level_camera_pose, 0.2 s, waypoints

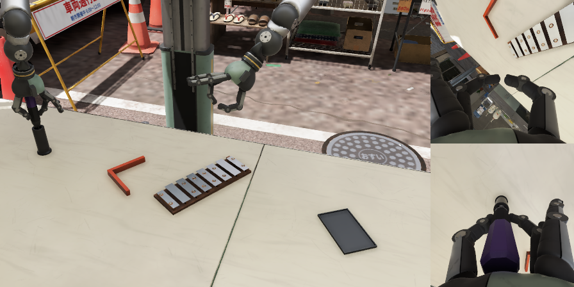R -589 655 1153, -9 99 14, 76 -2 65, 20, tips 0 -21 144, 23 87 142, 0 17 145, -23 78 145. L 5 553 1022, -63 70 -32, 76 64 -11, 6, tips 0 13 129, 23 -103 129, 0 -11 130, -23 -100 132. Base. Camera 808, 0 56 83, 100 -1 0
R353664538491599514576498565020t500500500i500500500m500500500r500500500 L501638505437570468576564489006t500500500i500500500m500500500r500500500 B500500500

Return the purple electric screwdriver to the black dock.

R353664538491599514576498565005t500523490i500502498m500466481 Li500501500r500496497
